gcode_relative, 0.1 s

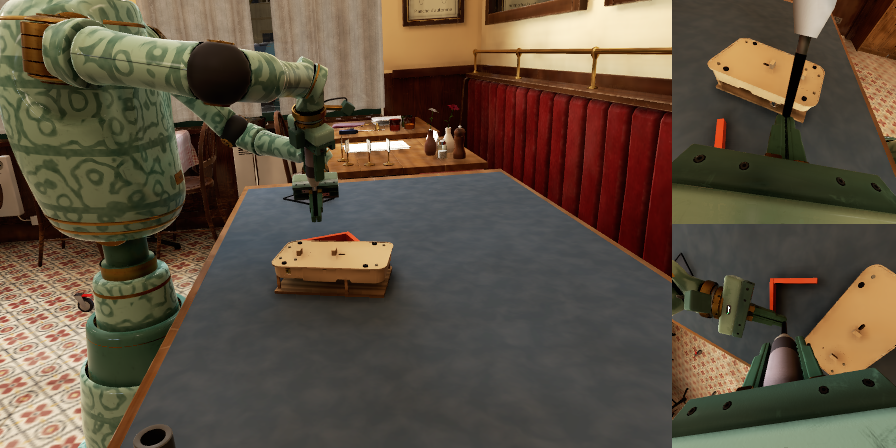R 454 -39 218, 0 36 -93, 53 -79 -31, 33. L 451 16 98, -3 -84 -54, -100 4 -1, 1. Base. Camera 474 -1170 465, 2 95 -31, 100 -4 -6

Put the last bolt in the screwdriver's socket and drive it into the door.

T1 G91 G1 X0.0 Y0.0 Z0.0 A0.0 B0.0 C0.0 S23.5
T2 G91 G1 X0.0 Y0.0 Z0.0 A0.0 B0.0 C0.0 S0.0
